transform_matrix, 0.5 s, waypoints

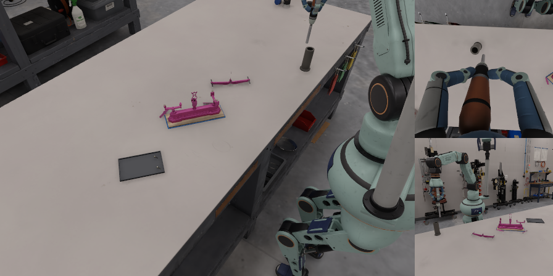R 384 -427 290, -5 -3 -100, 46 89 -5, 22, tips 0 -25 144, 14 7 142, -14 7 142. Base. Camera -13 787 836, 42 -55 -73, -80 -60 -1
matrix: -0.886 0.462 -0.045 0.384 0.463 0.885 -0.034 -0.427 0.024 -0.051 -0.998 0.290; gripper: 0.022; thumb: 0.000 -0.025 0.144; index: 0.014 0.007 0.142; middle: -0.014 0.007 0.142
base: 0.000 0.000 0.000

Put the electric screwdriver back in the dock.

matrix: -0.863 0.504 -0.039 0.372 0.505 0.863 -0.027 -0.465 0.020 -0.043 -0.999 0.279; gripper: 0.007; thumb: 0.000 0.003 0.129; index: -0.005 -0.009 0.127; middle: 0.006 -0.011 0.126
